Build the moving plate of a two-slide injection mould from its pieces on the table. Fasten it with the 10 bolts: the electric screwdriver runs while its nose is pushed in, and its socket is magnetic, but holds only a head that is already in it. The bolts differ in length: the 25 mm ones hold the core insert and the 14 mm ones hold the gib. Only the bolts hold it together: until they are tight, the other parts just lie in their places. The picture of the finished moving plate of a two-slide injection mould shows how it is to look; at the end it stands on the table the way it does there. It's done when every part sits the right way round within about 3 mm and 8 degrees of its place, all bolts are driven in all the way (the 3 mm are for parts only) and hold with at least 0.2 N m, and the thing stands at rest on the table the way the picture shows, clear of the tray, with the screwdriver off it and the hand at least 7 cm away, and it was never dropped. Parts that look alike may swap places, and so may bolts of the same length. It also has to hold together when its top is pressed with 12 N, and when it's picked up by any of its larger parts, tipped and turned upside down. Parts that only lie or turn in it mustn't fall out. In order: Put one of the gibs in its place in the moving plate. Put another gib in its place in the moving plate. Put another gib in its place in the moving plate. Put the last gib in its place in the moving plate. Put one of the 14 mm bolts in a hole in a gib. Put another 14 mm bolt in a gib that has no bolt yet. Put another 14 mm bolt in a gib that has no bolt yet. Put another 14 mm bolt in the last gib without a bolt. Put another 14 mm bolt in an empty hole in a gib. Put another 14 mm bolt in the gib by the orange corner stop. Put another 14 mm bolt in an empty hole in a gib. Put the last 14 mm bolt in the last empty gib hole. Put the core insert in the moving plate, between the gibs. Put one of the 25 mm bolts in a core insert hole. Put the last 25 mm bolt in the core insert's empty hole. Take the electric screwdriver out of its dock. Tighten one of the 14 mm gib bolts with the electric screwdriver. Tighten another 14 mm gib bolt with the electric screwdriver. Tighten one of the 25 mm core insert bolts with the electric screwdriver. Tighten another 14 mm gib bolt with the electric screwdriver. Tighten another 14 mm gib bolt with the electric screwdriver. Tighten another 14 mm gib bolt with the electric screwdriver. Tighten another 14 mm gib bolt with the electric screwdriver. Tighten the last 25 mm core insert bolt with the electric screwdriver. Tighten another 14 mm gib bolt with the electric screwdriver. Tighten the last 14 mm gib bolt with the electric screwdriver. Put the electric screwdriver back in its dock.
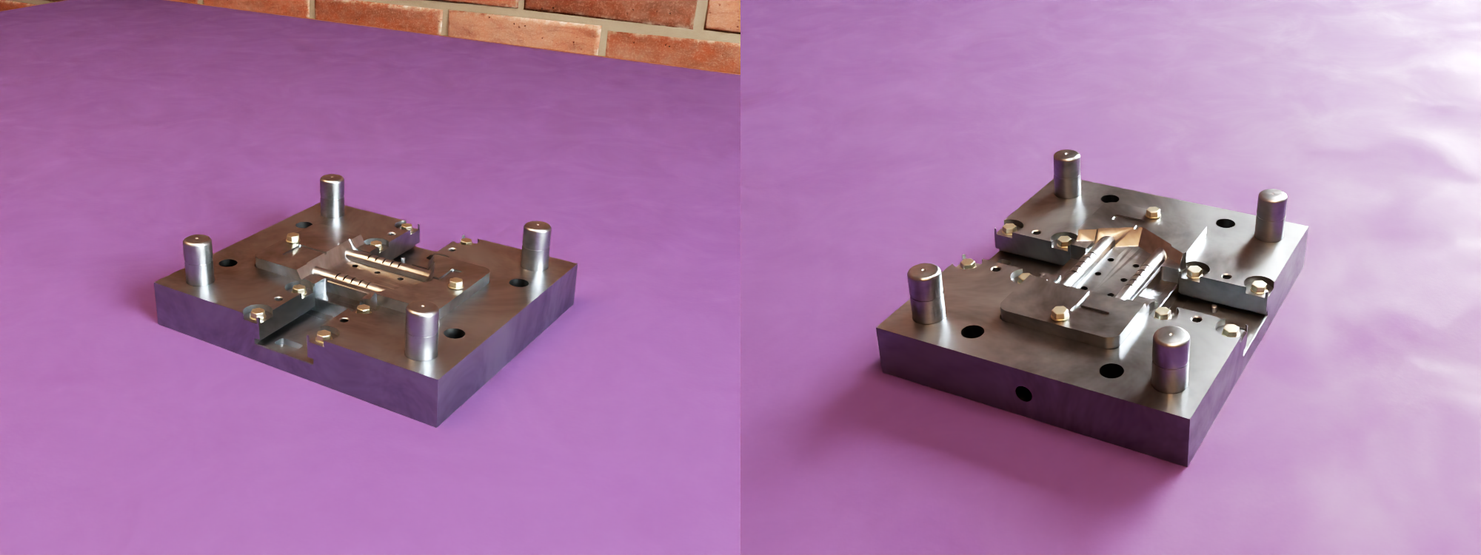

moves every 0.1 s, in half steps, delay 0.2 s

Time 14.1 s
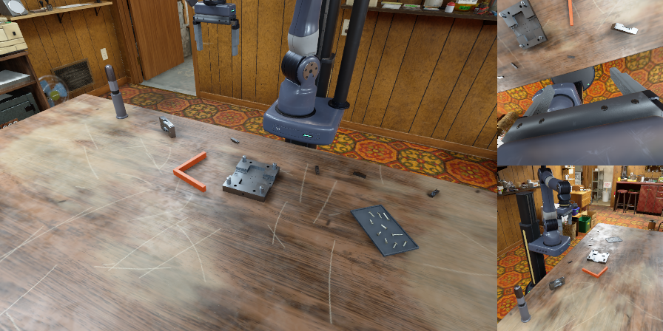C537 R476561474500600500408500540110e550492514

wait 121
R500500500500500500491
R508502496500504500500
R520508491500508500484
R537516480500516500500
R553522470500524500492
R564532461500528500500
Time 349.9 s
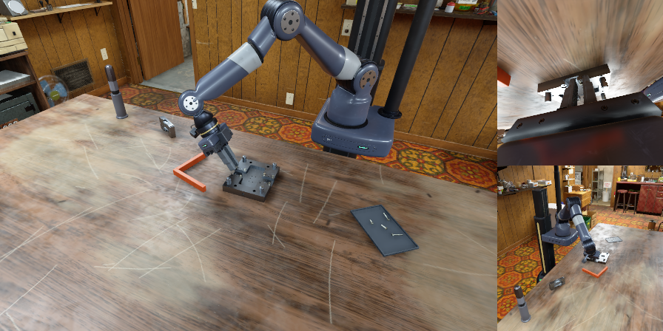C537 R491634425553582480537499593013e523535464

R531466485506504510500
R549466474513506515500
R564470463517508521500
R574476457519510525500
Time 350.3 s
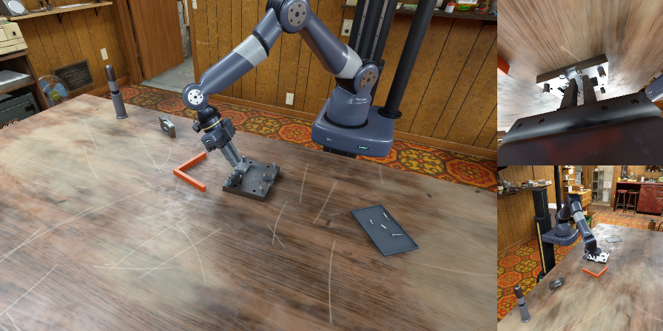C537 R494628423549585481538498592013e528529463

R582480452521512527500
R584482452523512529503
R584484454523512529500
R582488454521510527496
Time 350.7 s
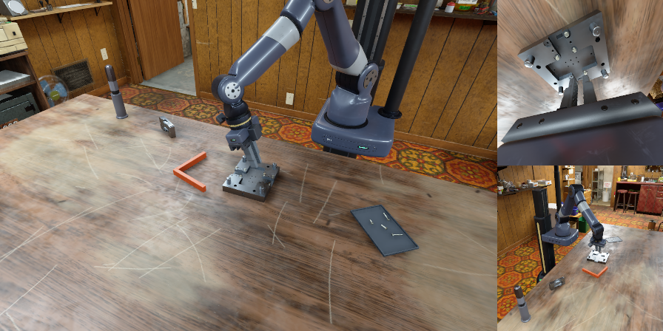C537 R510623414532594491546493588013e545515459

R584492452521510527500
R584496454521512527500
R582498452521512527500
R582500452521512527500
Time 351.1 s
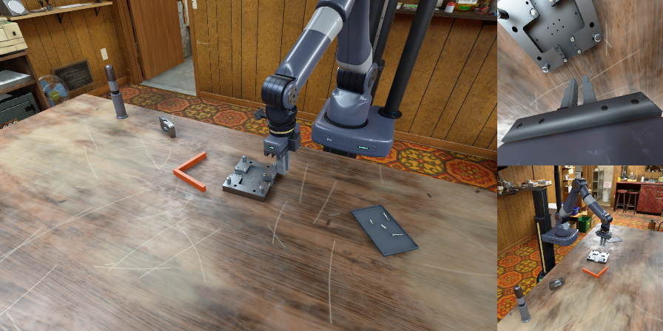C537 R528621404510599506555489583012e562509452

R584504454521512527500
R584506456521512527500
R582508454521512527500
R584510452521512527500
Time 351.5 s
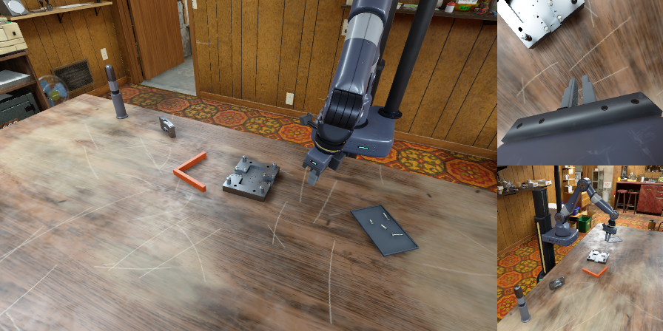C537 R547621393490597522564489576012e575511442

R584512452521512527500
R582516452521512527500
R582520454521510527500
R576522458521510525500
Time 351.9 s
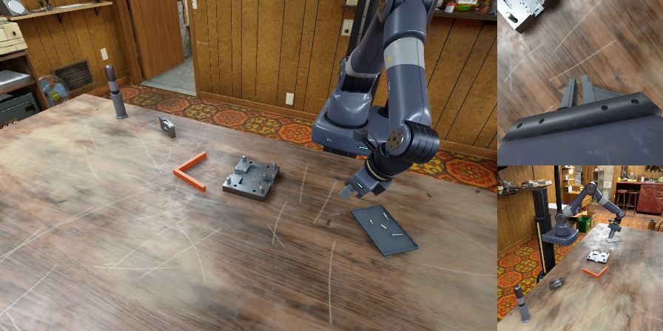C537 R565623383473588539573492568012e588521428

R568528463519510523500
R553530472515508519500
R537530480511506514500
R522522489506504508500
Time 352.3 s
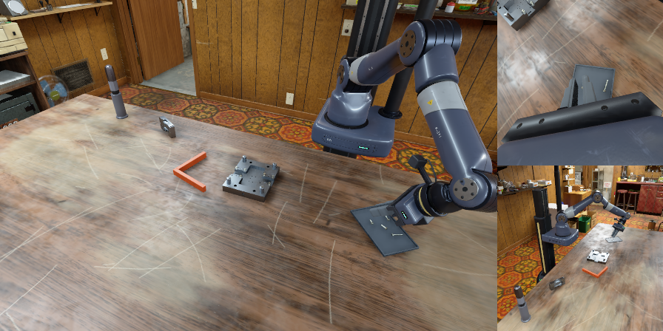C537 R582628373460574554579498562012e601541414

R506514496
R500506500
R498502502
hold
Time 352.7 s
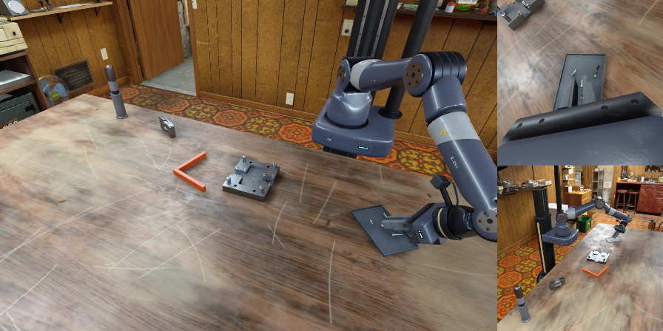C537 R588634370457567560581500559012e605553409

hold
hold
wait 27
R498502502
R498506502
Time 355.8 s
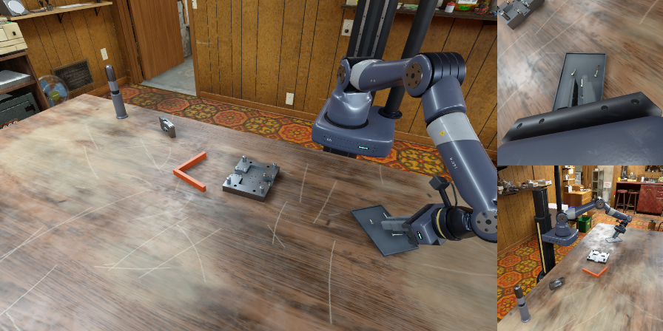C537 R588634370457568559581500559012e605553409

R498508502
R500508502
R500506502
hold
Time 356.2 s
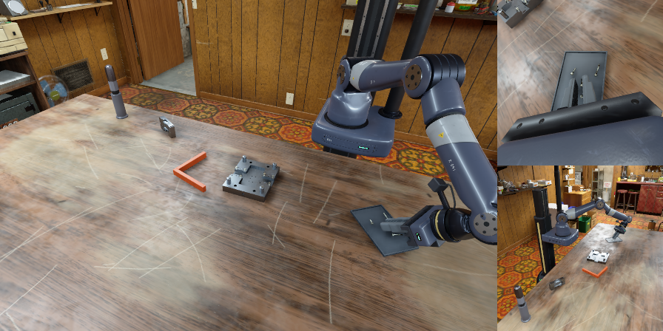C537 R588636370457568559581500559012e605554409

hold
R498498502498498498488
hold
R500498502500500500500
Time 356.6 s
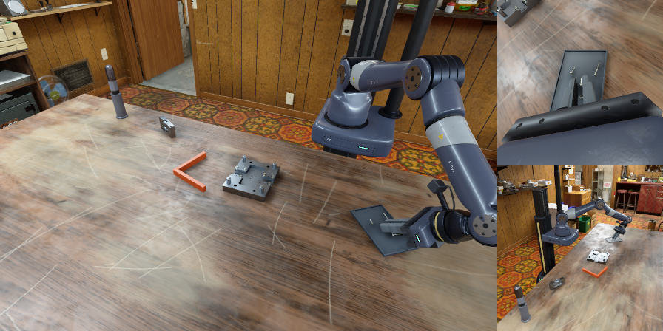C537 R588636370457568559581500559012e605555408

hold
hold
hold
hold
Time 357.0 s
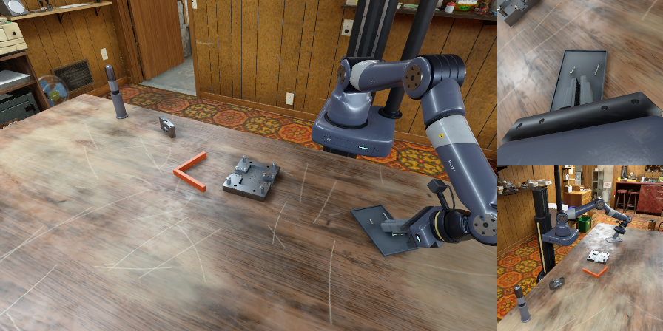C537 R588636370457568559580500559006e605554409

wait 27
R498498502
R498492502
R496486504
R488478507498500498500
R476470511494500496500
R459462522488500493500
R442462535484500491500
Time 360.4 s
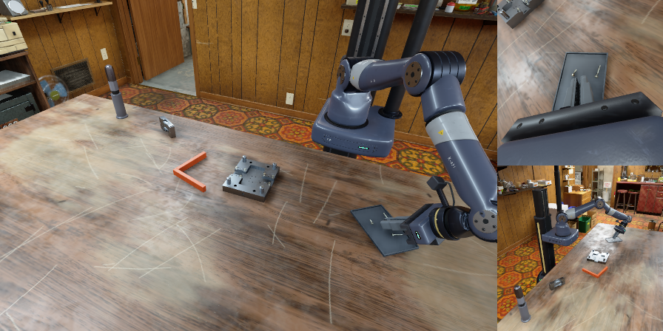C537 R587634370457568559580500559006e604552409

R424464544481498487500
R414470546479498485500
R412474544477498485500
R410478542477498485500
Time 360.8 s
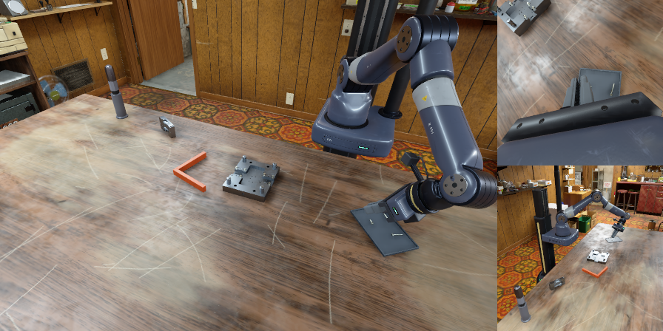C537 R574626377462578550580500560006e596534418

R410482544477498485500
R412486544477498485500
R410490544475498485500
R408494542475498485500
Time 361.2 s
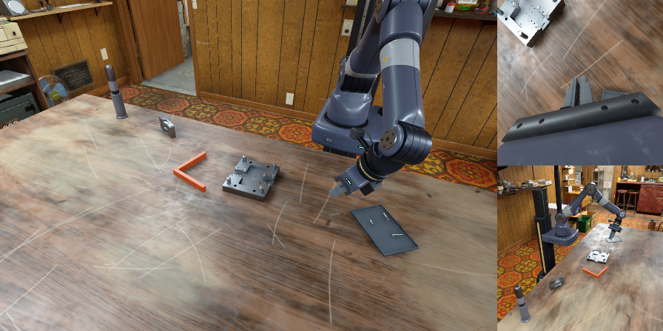C537 R555622386472589536579501561006e583518431

R408494544477498485500
R410494546477498485500
R410496546477498485500
R408498546477498485500
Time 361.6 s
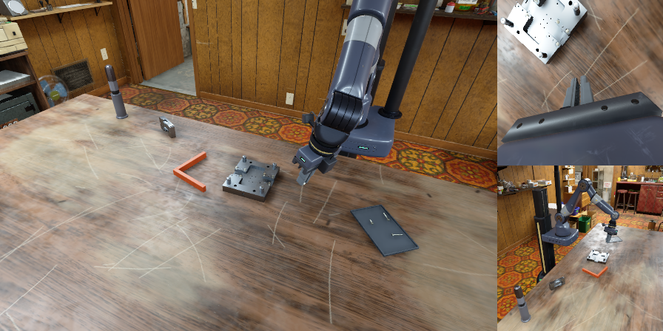C537 R535621395483597519579502562006e572511444

R406504546477500485500
R408508546475500485500
R410514548475498487500
R414516550477498487500
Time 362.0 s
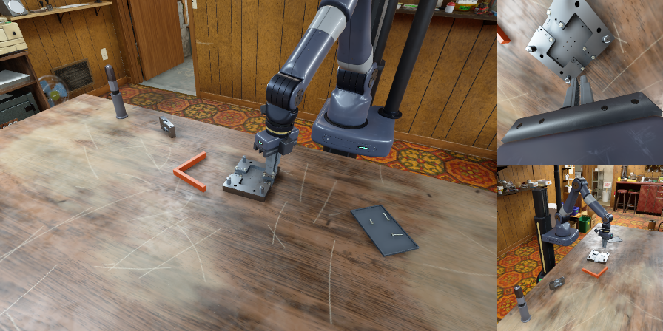C537 R514621404495600502578503562006e560509454

R424522544481498487500
R437524533483498489500
R457524522488498493500
R475522513
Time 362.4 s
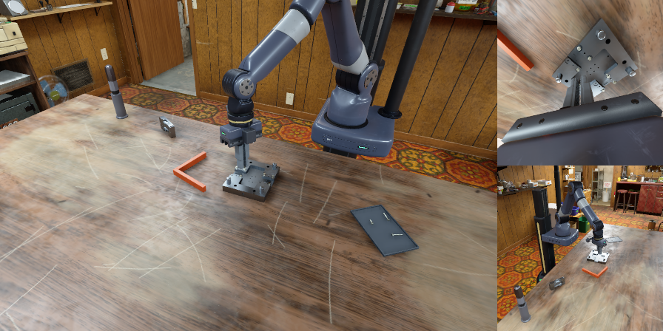C537 R496625414506599485578505562006e546513461

R490516504498500500500
R498508500
R502504500
hold
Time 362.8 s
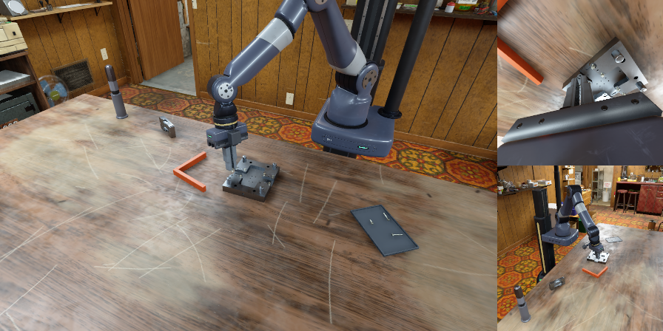C537 R489629417510597479578506563006e539518462

hold
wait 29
R500500500
R498504500500498500500
R498506500
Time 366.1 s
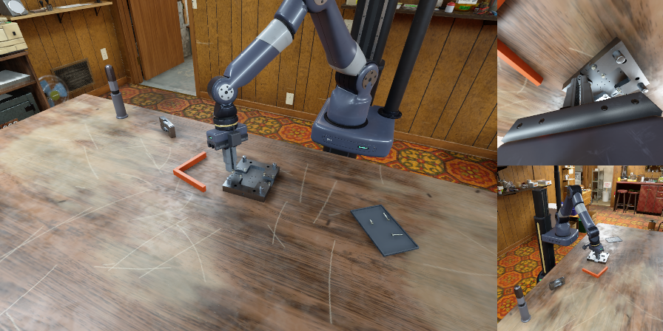C537 R489630417509597479578506562006e539518462

R500504500
R500502500
R502504500
R502502498
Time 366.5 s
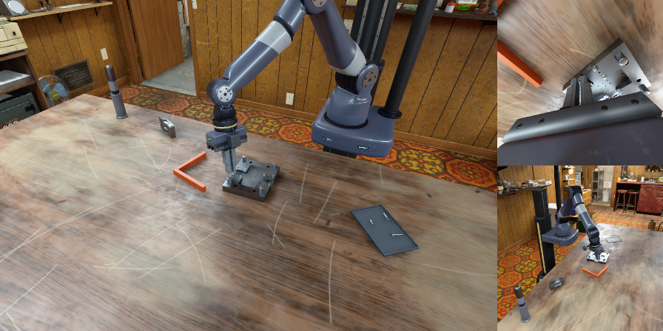C537 R488631417510597479577506563006e538519462

R502500498
R502500498496500498500
R502500498490500496500
R500500500482500493500
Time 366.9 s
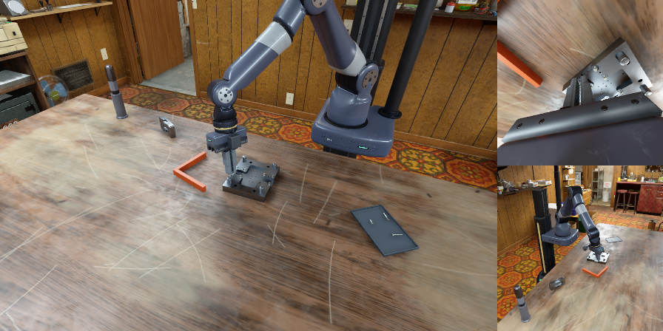C537 R489632416510597479577506563006e538519461

R500502502475500489500
R500502502471500487500
R500502502471500489500
R500502502473500489500
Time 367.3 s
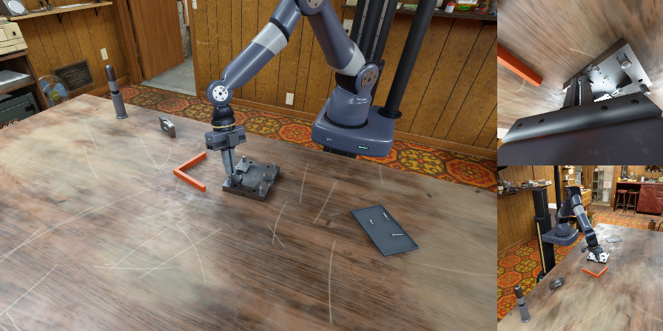C537 R488632416515593467578509562006e535520464

R500502502475500489500
R500502502486500493500
hold
hold
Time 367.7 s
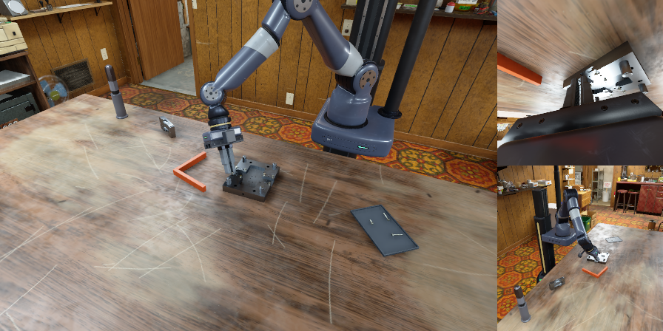C537 R488633417523583449579515560006e530524469

hold
hold
hold
hold
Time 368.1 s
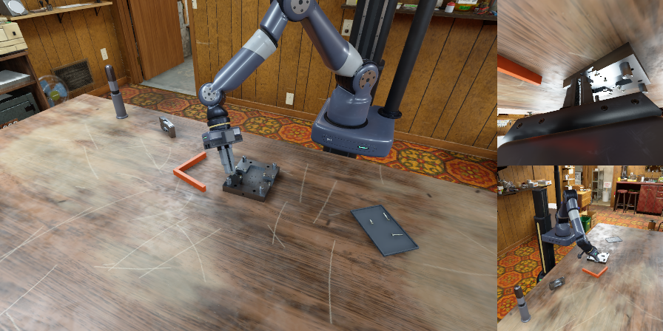C537 R488633417524582448579515559006e529524469

hold
hold
hold
hold
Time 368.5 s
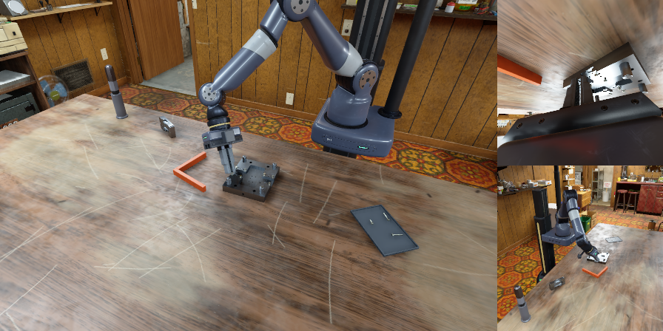C537 R488633417524582448579515559006e529524469

hold
hold
hold
hold
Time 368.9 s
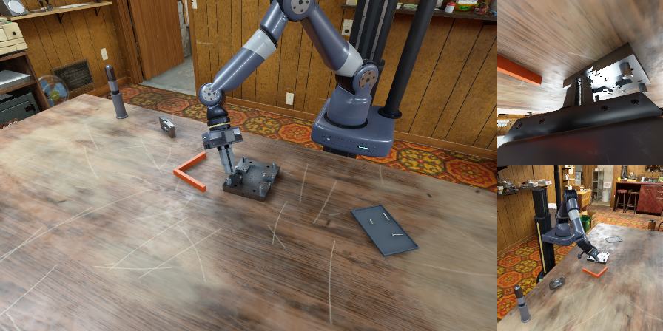C537 R488633417524582448579515559006e529524469

hold
hold
hold
hold
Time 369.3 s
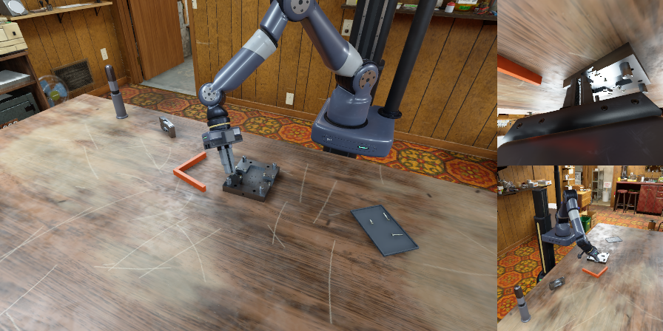C537 R488633417524582448579515559006e529524469

hold
hold
hold
hold
hold
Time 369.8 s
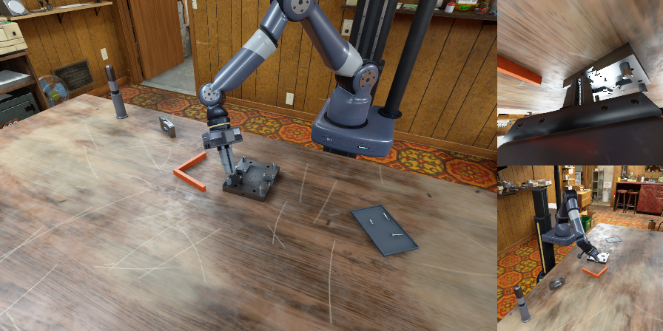C537 R488633417524582448579515559006e529524469

hold
hold
hold
hold
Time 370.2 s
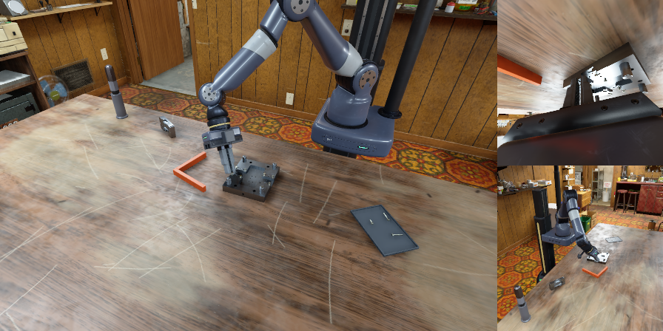C537 R488633417524582448579515559006e529524469

hold
R500498500498500500500
hold
hold
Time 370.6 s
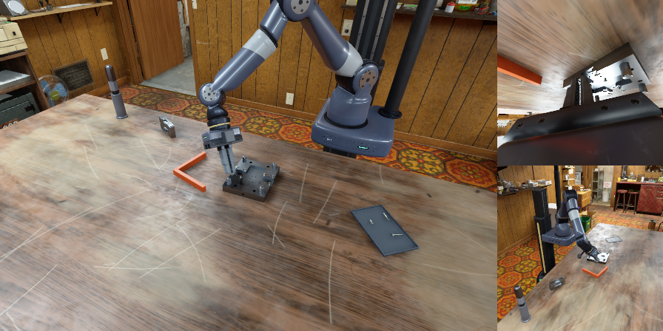C537 R488633417524582448579515559006e529524469

hold
hold
hold
hold
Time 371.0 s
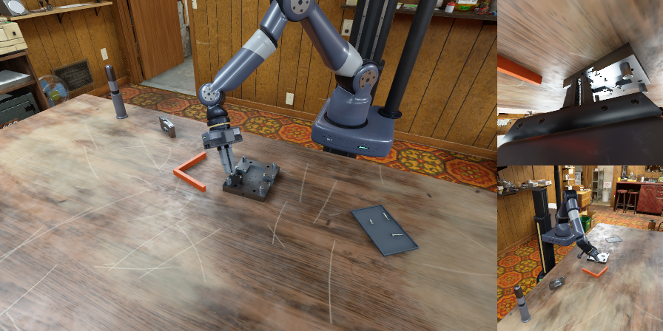C537 R488633417524581447579515559006e529525469

hold
hold
hold
hold
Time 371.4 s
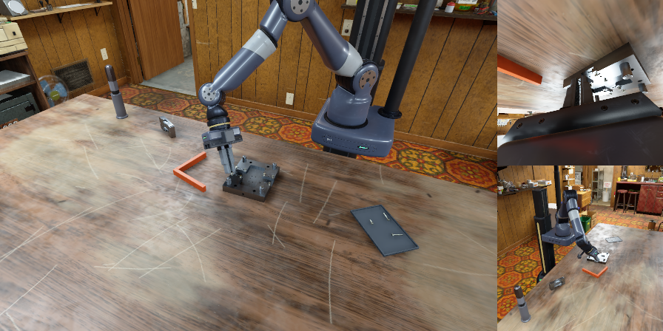C537 R488633417524581447579515559006e529525469

R500500500500500502514
R500500500500500502507
hold
hold
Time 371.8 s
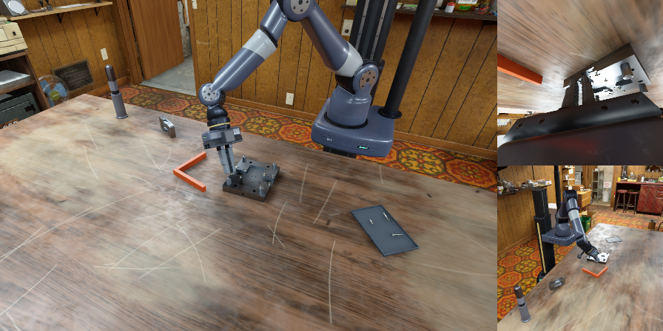C537 R488633417523582447579516559013e529524469

hold
hold
R502496502
R502492502
